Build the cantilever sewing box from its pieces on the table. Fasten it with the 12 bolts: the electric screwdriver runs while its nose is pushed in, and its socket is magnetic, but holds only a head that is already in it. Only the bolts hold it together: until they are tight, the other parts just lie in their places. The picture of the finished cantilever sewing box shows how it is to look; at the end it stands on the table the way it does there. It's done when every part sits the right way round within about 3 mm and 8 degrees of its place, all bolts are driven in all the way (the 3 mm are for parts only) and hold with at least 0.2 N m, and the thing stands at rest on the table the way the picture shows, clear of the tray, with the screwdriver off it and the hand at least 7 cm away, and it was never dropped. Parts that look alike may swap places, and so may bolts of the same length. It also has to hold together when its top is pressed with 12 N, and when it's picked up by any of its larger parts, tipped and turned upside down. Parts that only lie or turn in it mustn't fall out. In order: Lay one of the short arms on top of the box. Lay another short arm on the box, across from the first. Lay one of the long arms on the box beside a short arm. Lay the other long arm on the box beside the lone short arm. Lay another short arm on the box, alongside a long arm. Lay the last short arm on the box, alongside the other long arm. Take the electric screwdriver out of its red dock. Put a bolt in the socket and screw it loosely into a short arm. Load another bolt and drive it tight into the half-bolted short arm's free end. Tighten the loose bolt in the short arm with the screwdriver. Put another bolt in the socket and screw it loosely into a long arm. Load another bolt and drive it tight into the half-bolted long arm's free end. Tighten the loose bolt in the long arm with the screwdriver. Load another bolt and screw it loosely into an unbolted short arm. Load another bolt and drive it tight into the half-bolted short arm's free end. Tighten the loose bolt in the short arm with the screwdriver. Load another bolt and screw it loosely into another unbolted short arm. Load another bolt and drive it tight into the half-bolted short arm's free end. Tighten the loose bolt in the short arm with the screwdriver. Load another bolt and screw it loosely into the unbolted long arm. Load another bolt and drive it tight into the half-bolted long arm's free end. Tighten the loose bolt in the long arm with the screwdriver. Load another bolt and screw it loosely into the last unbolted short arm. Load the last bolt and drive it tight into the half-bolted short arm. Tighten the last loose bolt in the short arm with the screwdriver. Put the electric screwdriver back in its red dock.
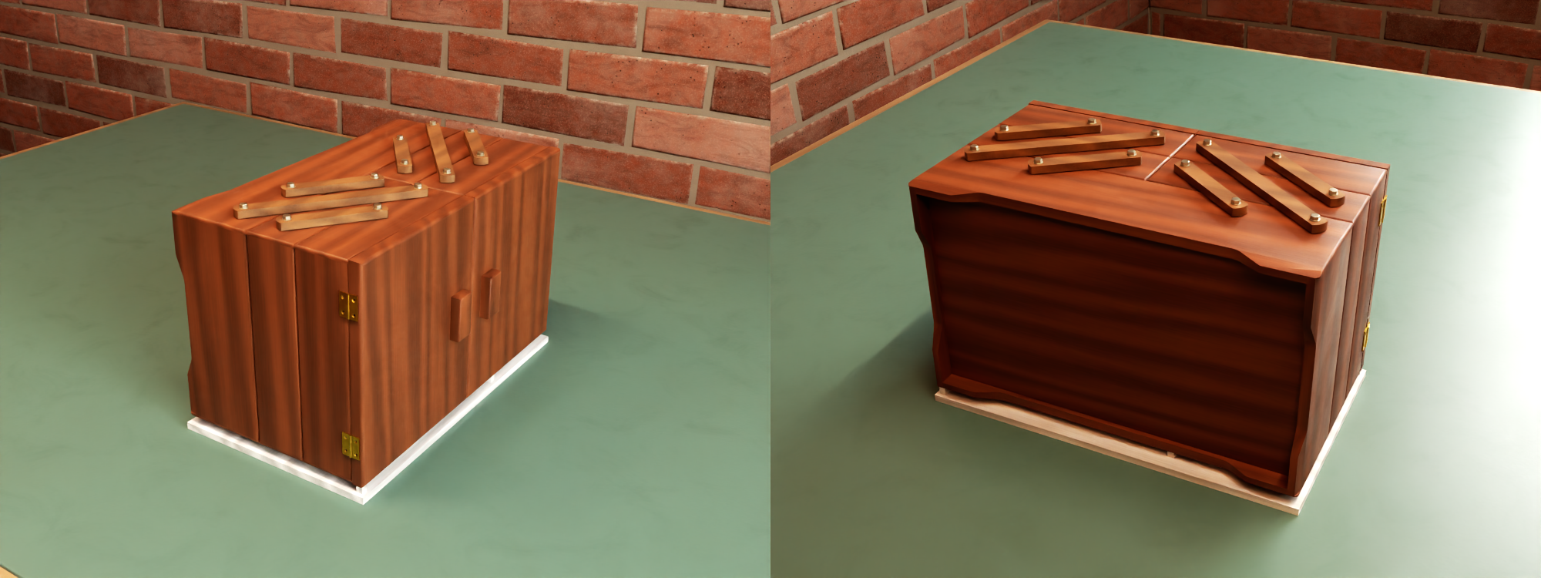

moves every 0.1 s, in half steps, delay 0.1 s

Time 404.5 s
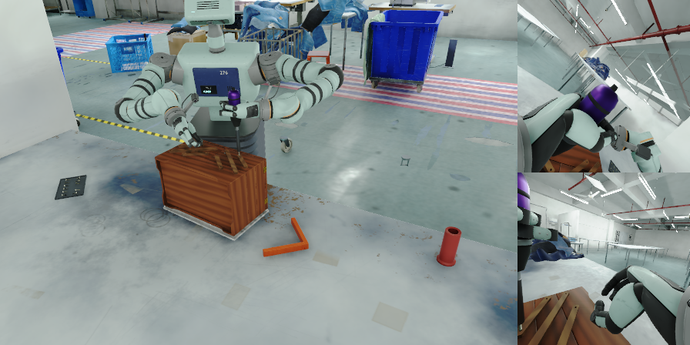C530 R452627508565572477492476403005t515527591i515551591m505537562e374625591 L466599523410497544544500590000t514474603i516468599m505463570e556600587

hold
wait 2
L496498504
hold
L498498504
hold
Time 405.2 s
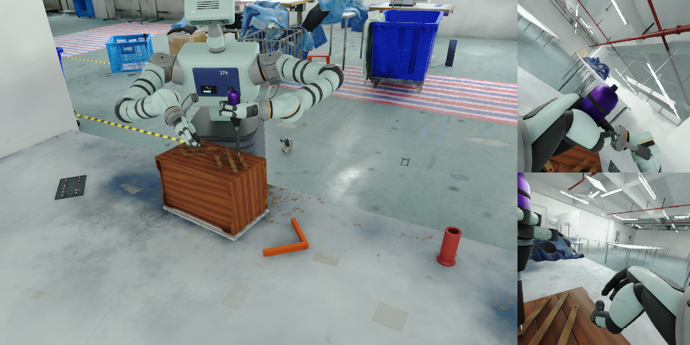C530 R451627508565572477492476403005t515527591i515551591m505537562e374625591 L466600523410497544544500590000t514474603i516468599m505463570e556601587

hold
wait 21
L498498504
hold
hold
hold
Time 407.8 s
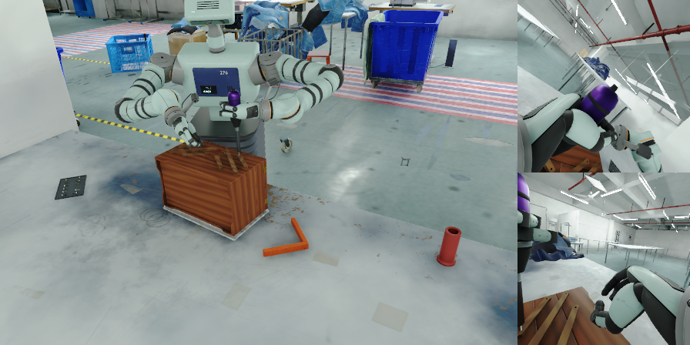C530 R452627508565572477492476403005t515527591i515551591m505537562e374625591 L466600523410497544544500590000t514474603i516468599m505463570e556601587

hold
hold
hold
hold
hold
hold
hold
hold
hold
hold
hold
hold
hold
hold
hold
hold
hold
L498496504
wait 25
L498490504
L498488504
hold
L496494502
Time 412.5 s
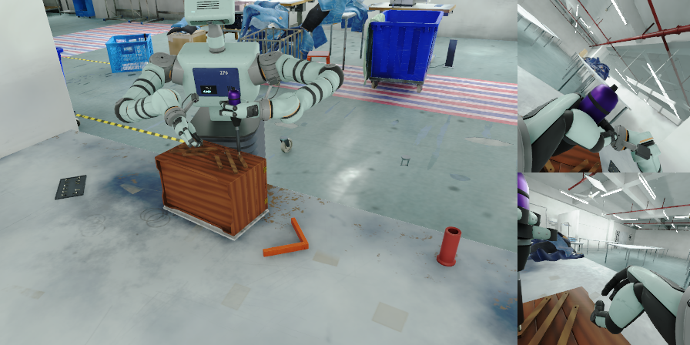C530 R452627508565572477492476403005t515527591i515551591m505537562e374625591 L466599523410497544544500590000t514474603i516468599m505463570e556600587

L496494502
hold
L498498504
L498500504
L496500504
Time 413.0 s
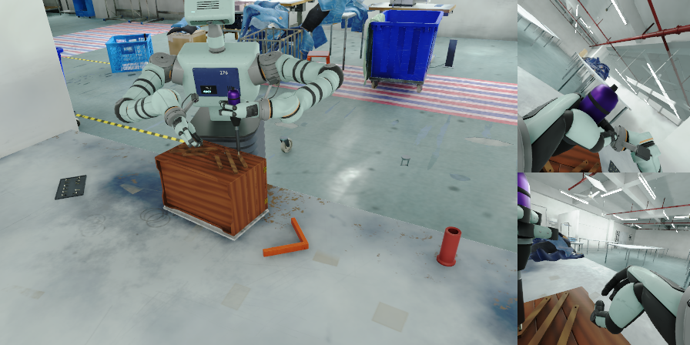C530 R451627508565572477492476403005t515527591i515551591m505537562e374625591 L466599523410497544544500590000t514474603i516468599m505463570e556601587

hold
hold
hold
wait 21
L498498504
hold
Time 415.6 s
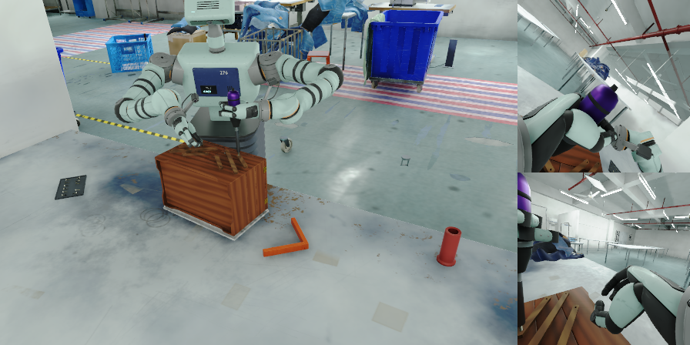C530 R452627508565572477492476403005t515527591i515551591m505537562e374625591 L466600523410497544544500590000t514474603i516468599m505463570e556601587

hold
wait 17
L498498504
hold
hold
hold
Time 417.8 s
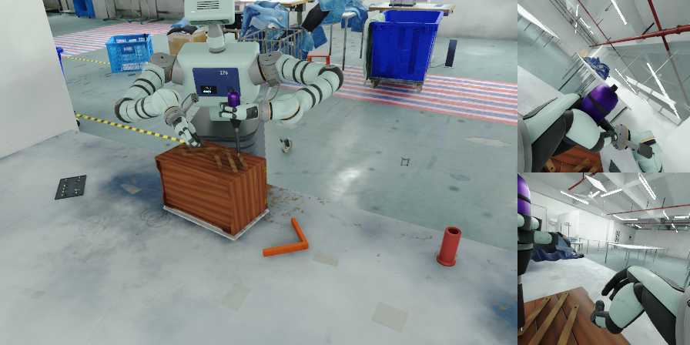C530 R452627508565572477492476403005t515527591i515551591m505537562e374625591 L466601523410497544544500590000t514474603i516468599m505463570e556601587

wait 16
L496494502
L494494502
L494494504
hold
L496498504
L498500504
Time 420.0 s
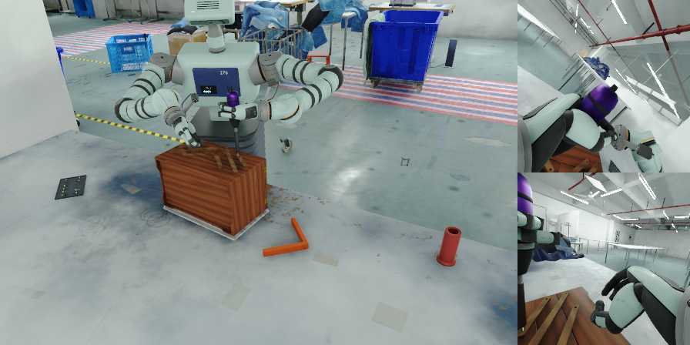C530 R451627508565572477492476403005t515527591i515551591m505537562e374625591 L465600523410497544544500590000t514474603i516468599m505463570e556601586

L498502504
L498502504
L502500502
L506498498
L508498496
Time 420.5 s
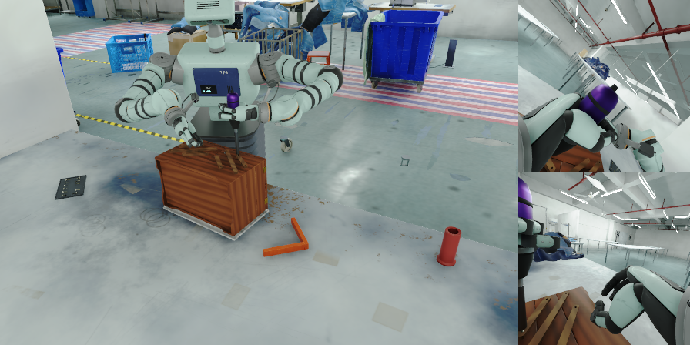C530 R451627509565572477492476403005t515527591i515551591m505537562e374625591 L465601523410497544544500590000t514474603i516468599m505463570e556602586

L506498498
hold
L498496504
L492496506
L488496509
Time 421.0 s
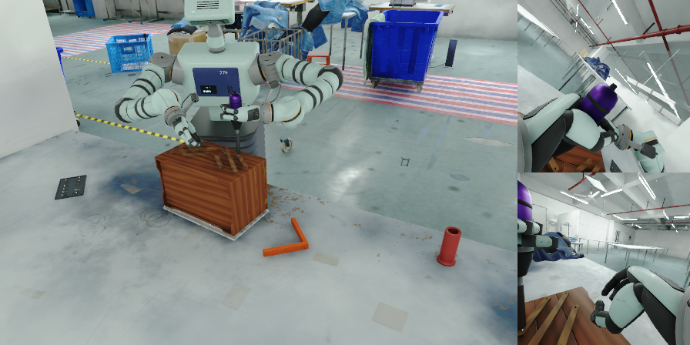C530 R451627509565572477492476403005t515527591i515551591m505537562e374625591 L466602522410497544544500590000t514474603i516468599m505463570e556602586

hold
hold
L496496504
hold
hold
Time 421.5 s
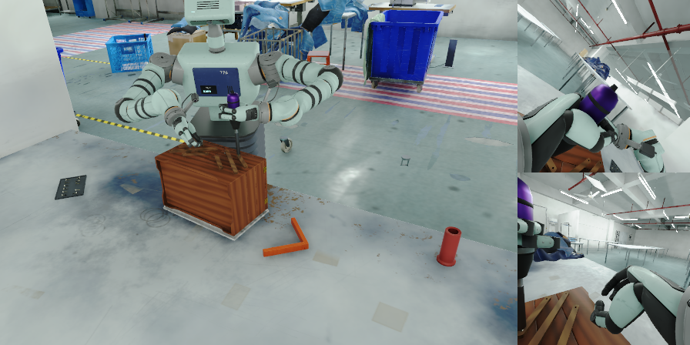C530 R452627509565572477492476403005t515527591i515551591m505537562e374625591 L465602523410497544544500590000t514474603i516468599m505463570e556602586

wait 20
L498494502
L498492502
L498490504
hold
hold
L498500504
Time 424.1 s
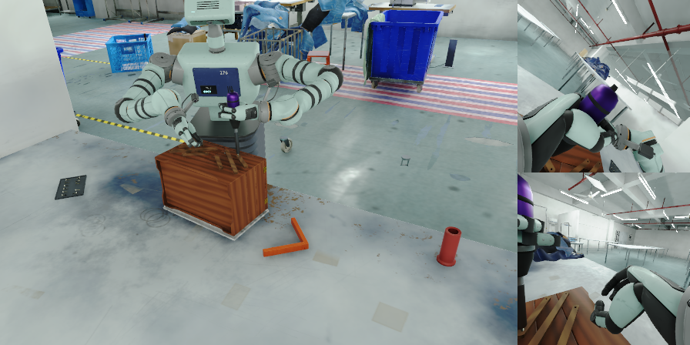C530 R452627508565572477492476403005t515527591i515551591m505537562e374625591 L465601523410497544544500590000t514474603i516468599m505463570e556601586

L498502502
L498502502
L500502502
L504502500
L508502498
